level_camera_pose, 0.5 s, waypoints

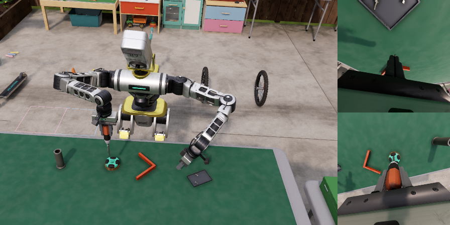R -252 1019 1108, 0 100 0, -100 0 9, 30. L 114 1218 1084, -46 89 6, -45 -18 -87, 2. Base. Camera 1286, 3 62 78, 100 -5 0
R437755527500600500400500509030 L528804521454589506455482413002 B500500500

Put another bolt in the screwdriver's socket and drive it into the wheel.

R449752521500600500400500509000 L510803520432573508428436474003
